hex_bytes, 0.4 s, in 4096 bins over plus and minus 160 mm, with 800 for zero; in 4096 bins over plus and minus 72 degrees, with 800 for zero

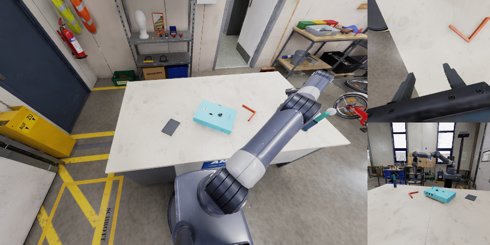R 646 571 508, 0 100 0, -12 0 99, 62. Base. Head -6 54. Camera 842, 0 81 59, 100 0 0

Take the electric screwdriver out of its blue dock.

7F68028068008008006F1813391803800800
